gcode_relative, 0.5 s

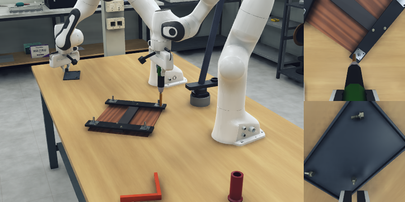R 533 -723 33, 0 0 -100, 89 45 0, 7. L 220 12 200, 3 0 -100, 0 -100 0, 30. Camera 908 1616 789, -34 -86 -39, -93 38 -1

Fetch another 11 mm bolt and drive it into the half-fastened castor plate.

T1 G91 G1 X-1.4 Y-0.3 Z-9.2 A0.0 B0.0 C-0.5 S8.7
T2 G91 G1 X0.0 Y0.0 Z0.0 A0.0 B0.0 C0.0 S0.2
